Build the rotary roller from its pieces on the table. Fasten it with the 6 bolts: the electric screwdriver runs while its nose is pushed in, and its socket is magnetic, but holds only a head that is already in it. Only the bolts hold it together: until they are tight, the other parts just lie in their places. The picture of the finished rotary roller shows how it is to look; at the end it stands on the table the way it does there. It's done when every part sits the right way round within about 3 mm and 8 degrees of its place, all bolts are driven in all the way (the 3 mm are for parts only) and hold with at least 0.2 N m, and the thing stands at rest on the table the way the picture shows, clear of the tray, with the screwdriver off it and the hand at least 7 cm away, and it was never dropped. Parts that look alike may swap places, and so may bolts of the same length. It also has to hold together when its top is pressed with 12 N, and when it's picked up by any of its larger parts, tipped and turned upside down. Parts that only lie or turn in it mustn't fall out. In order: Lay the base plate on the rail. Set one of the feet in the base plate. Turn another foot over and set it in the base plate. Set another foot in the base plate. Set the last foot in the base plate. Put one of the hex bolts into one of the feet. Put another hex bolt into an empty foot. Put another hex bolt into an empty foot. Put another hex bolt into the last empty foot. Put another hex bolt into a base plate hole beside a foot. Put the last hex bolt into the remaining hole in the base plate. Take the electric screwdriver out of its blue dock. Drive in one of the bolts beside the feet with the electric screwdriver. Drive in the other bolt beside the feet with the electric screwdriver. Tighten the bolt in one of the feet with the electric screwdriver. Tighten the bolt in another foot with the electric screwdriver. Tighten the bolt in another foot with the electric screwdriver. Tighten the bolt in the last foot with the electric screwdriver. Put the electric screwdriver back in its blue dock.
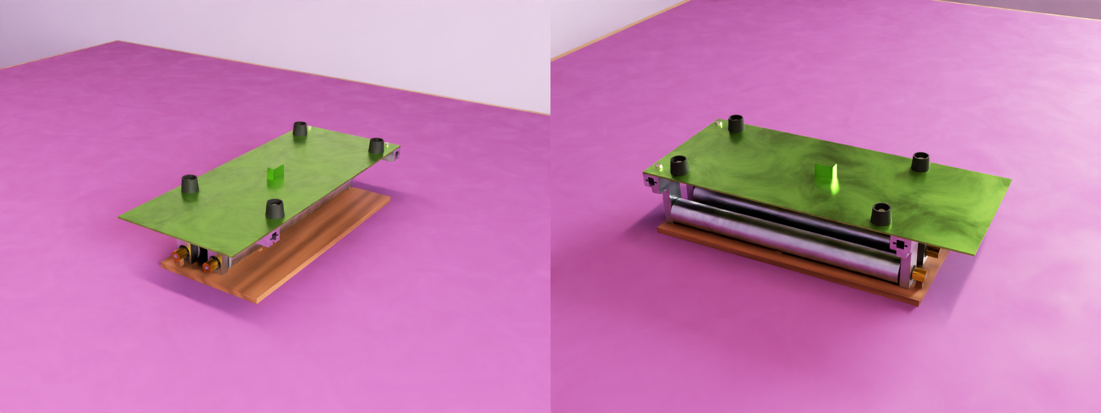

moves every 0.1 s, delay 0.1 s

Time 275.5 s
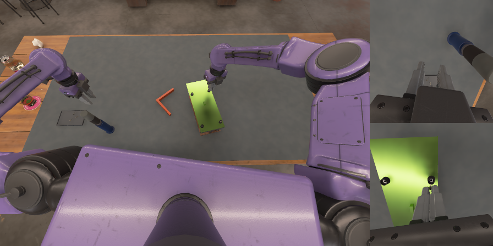C569 R534654359499600501593500536005e576556301 L385638333498600494487494401027e365574256

R500508501 L429520494501491509500
R499505501 L431524494502491510500
L433529495502490510500
R500501500 L437535495502490511500
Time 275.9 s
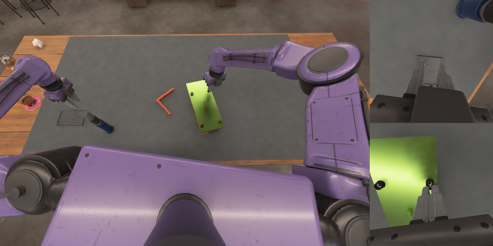C569 R534657359500600501594500535005e575558302 L364644332490599495497494400027e365576253

L442541496502489512500
L450547496502489512500
L459551497503489512500
L470551498503490510500
